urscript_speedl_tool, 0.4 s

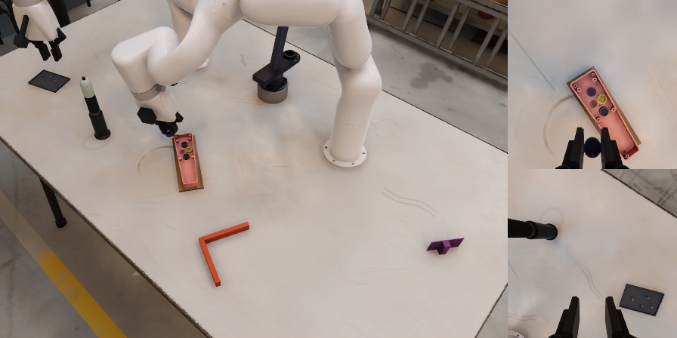R -577 785 1120, 6 99 -8, -98 8 18, 29. L -226 871 905, 19 97 16, 93 -12 -35, 18. Camera 1001, 1 76 65, 100 -1 0

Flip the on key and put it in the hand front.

speedl(in_tool([-0.027, 0.045, 0.045, -0.15, -0.14, 0.05]), a=5) # right
rq_move(173) # right
speedl(in_tool([0.022, 0.013, 0.061, -0.32, 0.14, 1.45]), a=5) # left
rq_move(230) # left
